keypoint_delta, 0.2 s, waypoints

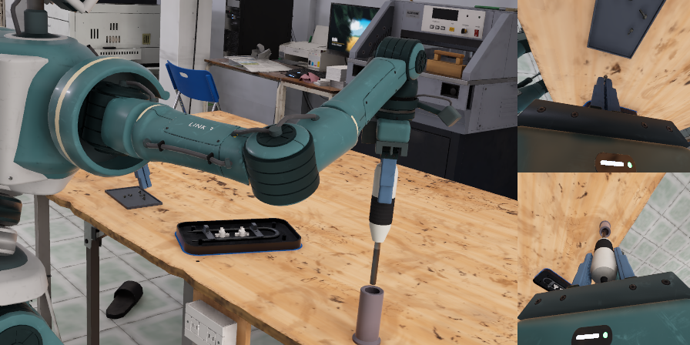R 221 327 1054, 1 100 1, -15 1 -99, 37. L -243 519 1616, 29 95 -8, 77 -18 62, 2. Base. Camera 592, 2 28 96, 100 -6 0

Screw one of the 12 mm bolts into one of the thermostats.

R490479513495500463506500536 L509504479524489497513496500 B500500500
